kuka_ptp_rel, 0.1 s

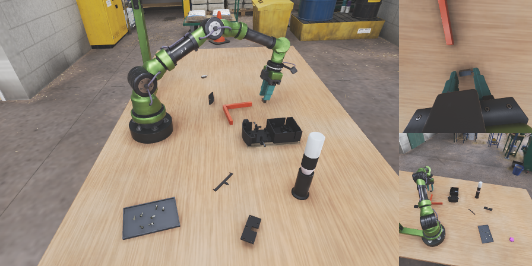R joints -31 60 -16 56 -12 93 154, 483 217 33, -20 -5 -98, -24 97 0, 35. Camera 260 -793 579, -7 80 -60, 100 5 -5

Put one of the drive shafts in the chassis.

PTP_REL {A1 0.16, A2 0.51, A3 0.02, A4 -0.49, A5 0.06, A6 -0.03, A7 -0.04}
